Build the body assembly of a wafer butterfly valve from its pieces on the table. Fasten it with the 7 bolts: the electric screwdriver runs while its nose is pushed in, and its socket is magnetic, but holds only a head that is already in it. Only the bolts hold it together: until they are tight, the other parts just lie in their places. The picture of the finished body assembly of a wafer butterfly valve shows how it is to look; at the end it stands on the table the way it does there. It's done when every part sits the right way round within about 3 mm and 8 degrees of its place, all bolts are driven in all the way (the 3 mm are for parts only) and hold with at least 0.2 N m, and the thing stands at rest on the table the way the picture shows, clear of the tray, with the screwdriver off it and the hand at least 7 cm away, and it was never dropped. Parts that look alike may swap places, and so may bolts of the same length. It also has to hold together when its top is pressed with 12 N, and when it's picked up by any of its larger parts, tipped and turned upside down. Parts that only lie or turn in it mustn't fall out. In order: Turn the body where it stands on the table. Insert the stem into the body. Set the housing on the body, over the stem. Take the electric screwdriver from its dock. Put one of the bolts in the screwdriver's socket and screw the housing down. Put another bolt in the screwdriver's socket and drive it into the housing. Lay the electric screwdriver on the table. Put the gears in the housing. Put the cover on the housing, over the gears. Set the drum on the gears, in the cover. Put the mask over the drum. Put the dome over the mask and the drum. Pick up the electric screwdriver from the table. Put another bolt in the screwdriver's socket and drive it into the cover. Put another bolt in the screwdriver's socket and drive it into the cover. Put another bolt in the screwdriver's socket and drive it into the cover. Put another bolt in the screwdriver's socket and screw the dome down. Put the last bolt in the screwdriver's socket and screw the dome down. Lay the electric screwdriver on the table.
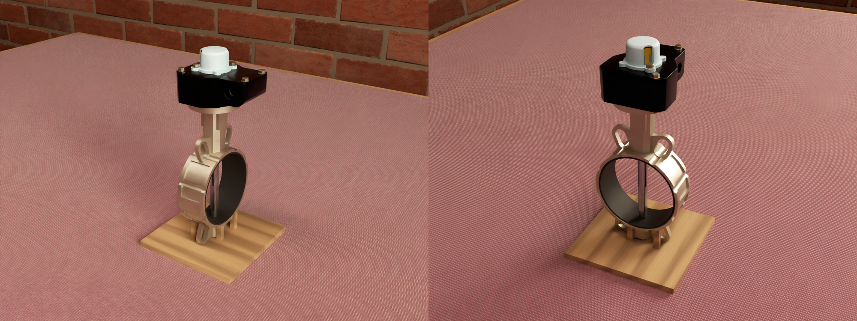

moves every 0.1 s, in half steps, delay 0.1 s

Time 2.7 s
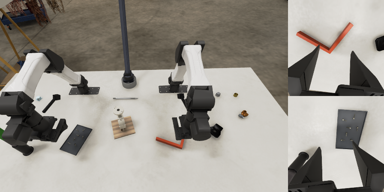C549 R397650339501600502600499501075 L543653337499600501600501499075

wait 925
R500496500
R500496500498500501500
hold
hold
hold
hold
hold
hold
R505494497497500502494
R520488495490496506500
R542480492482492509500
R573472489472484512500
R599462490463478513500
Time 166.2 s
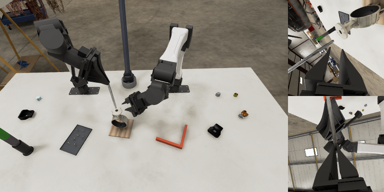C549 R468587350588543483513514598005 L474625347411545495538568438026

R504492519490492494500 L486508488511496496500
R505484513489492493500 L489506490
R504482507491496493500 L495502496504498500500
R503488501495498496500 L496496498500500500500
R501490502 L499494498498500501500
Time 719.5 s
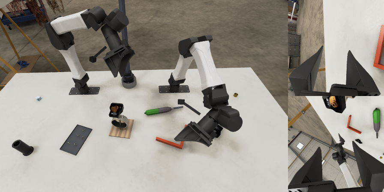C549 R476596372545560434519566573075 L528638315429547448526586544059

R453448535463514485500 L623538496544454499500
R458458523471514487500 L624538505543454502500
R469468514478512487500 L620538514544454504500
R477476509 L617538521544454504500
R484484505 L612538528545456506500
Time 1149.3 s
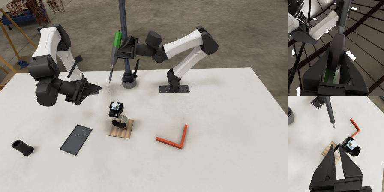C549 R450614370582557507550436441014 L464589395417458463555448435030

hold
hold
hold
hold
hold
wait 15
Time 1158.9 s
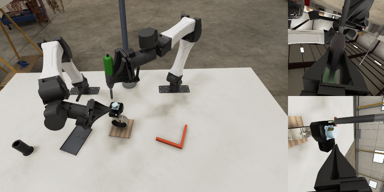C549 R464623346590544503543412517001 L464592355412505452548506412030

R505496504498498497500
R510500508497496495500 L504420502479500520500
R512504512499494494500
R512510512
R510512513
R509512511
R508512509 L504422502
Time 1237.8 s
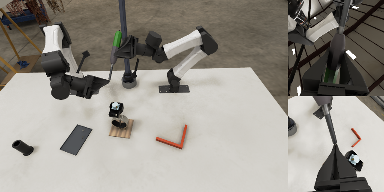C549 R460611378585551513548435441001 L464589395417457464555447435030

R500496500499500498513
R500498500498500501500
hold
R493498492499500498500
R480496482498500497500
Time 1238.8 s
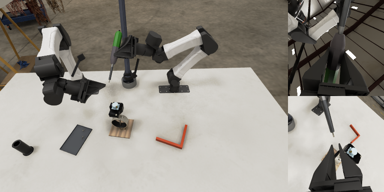C549 R454613372584552511548436440014 L464589395417457464555448435030

R482500481501496497500
R486496485
hold
R496492493
hold
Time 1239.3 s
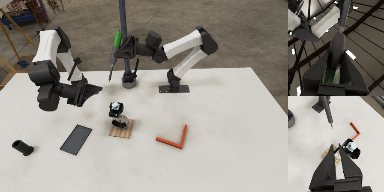C549 R451615369584553512549436440014 L464589395417457464555448435030

hold
hold
hold
hold
hold
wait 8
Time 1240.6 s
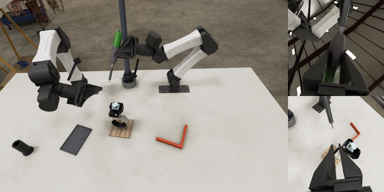C549 R451615369584553513549436441014 L464589395417457464555448435030

hold
hold
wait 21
R500494496501500497500 L510440497498502520500
R502498499500500500500 L500412488494506522500
R502500499 L489386474493508523500
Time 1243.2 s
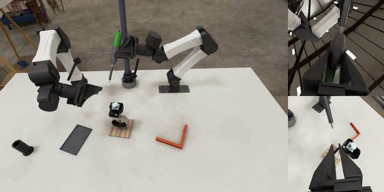C549 R451615369584553512549436441014 L464589395417458464555448435030

R502498499 L475360459491510524500
L468338447490514527500
R499498498 L462332441489520525500
L456344433489526516500
R499498498500500500495 L453362425491530508500
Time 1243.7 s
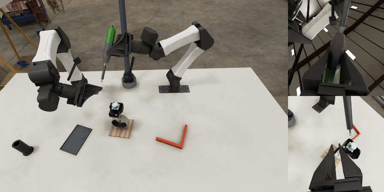C549 R451615369584553513549436441014 L459578385418456464556447436030

R502496499489496502500 L454386418496534498500
R504494500476490503497 L459410415503538489500
R507496503464484503500 L467436417510540482500
R506500506455480503497 L477456423517542478500
R507502508446474504500 L490474436522542478500
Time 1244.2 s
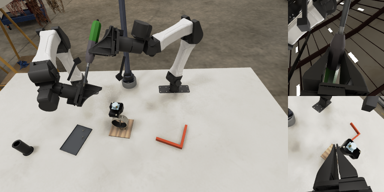C549 R451615370583554513551435443004 L450565364412463471546446430030

R507504508442470504500 L500486446526542477500
R507504508439468504500 L514492457530540480500
R507504503438468505500 L523494465533540481500
R505504501435466504500 L534494475535538484500
R506504499435466504500 L540494481536536486500
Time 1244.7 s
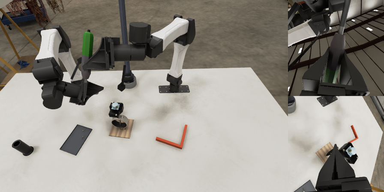C549 R453617372581558513558426466000 L450570348403484482524456414030

R505502497434466502500 L546496487538534489500
R506502494434466502500 L551500488539530491500
R505500492434466502500 L550522491540528493500
R506500490434466502500 L548548490542524492500
R504498488434466502500 L537550492530522496500
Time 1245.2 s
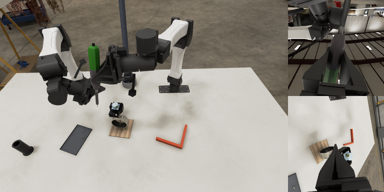C549 R454619373578562511562422495000 L457576342400497492508477403030

R505496485434466502500 L524538493513518502500
R505494485434466502500 L512532497
R506492483436464501500 L505528501496510505500
R507490480436464501500 L504500511486508508500
R507490480436464501500 L511468522479506512500
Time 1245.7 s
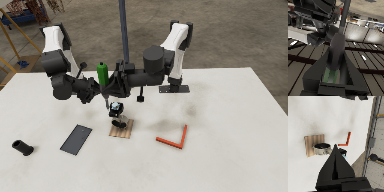C549 R455622372575565507561427530000 L462589339400503500500497400030

R506490478436464501500 L514452524475504513500
R506488478436466501500 L513444522
R507484477436466501500 L509442518475502513500
R508482474436466501500 L503442512477502512500
R510480473436464501500 L501444509
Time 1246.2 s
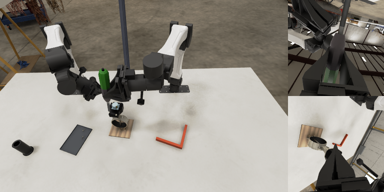C549 R456623371574568503554439559000 L463593340400504501499498400030

R510480471436464501500 L501448509
R509476469436464501500
R509474469436464501500
R509472469436466501500
R512470469436466501500
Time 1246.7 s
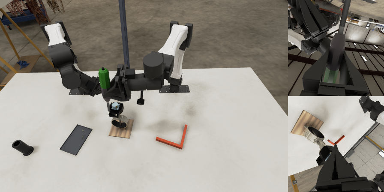C549 R457623369572569499541459581000 L462593340400503502498497400030

R514468468436466501500
R514466468436466501500
R513466467437466503500
R513464467437466503500
R513462467437466503500
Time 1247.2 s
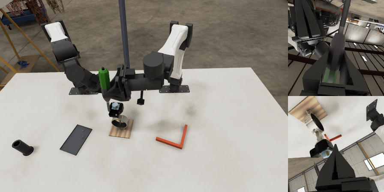C549 R459622366571570494527481594000 L462593340400503502498497400030

R516460467437464503500
R516456467437464503500
R516454467437464503500
R517450469437466503500
R518448468437466503500
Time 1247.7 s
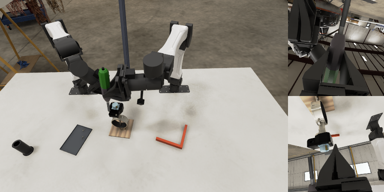C549 R461620362571570488507510599000 L462593340400503502498497400030

R517456474439466504500
R514470477443466506500
R514474477444466508500
R514472477442466509500
R515472479443466511500
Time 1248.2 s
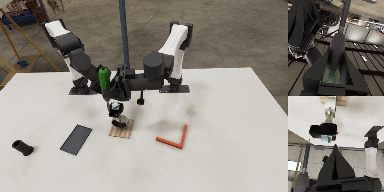C549 R463616359571568482489536593000 L462593340400503502498497400030

R518468480443466511500
R519466482442466509500
R519464482442466509500
R519464484442468509500
R519464484443468511500
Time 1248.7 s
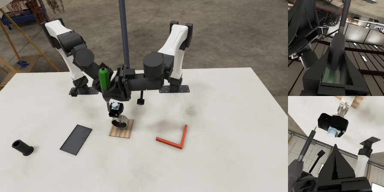C549 R466613356571566477471558576000 L462593340400503502498497400030

R520466486443468511500
R521470488443470511500
R519478489448472510500
R517484490453476507500
R515492491461482505500
